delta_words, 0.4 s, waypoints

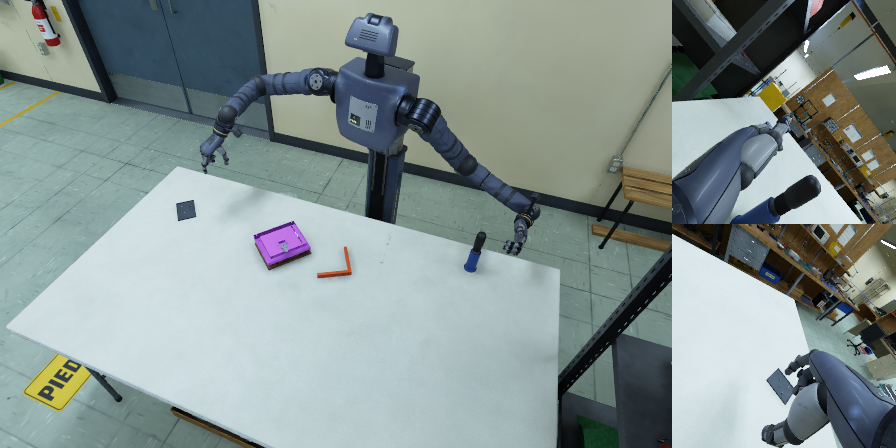R -491 1045 1355, 0 100 0, -78 0 -63, 53, tips 15 0 124, 15 93 125, 7 43 74, -10 40 66, -21 39 59. L 590 1107 1020, -97 0 -24, -24 0 97, 0, tips 64 -95 80, 23 -80 105, 5 -84 111, -13 -78 105, -32 -68 91. Base. Camera 2042, 0 71 70, 100 0 0

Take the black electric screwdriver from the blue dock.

R left 1 open 1t500500500i500499500m500500500r500500500l500500500 L left 96 up 2 near 10t500500500i500500500m500500500r500500500l500500500 B500500500
